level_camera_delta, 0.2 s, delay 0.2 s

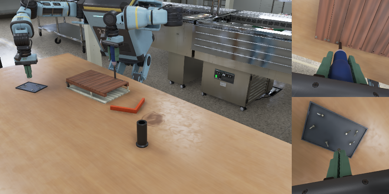R -667 560 1417, 0 100 0, -98 0 -20, 2. L -173 442 1374, 0 100 0, -80 0 60, 34. Base. Camera 619, 0 44 90, 100 0 0

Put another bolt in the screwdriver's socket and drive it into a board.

R500498500500500500501 L499504500500500500486 B500500500
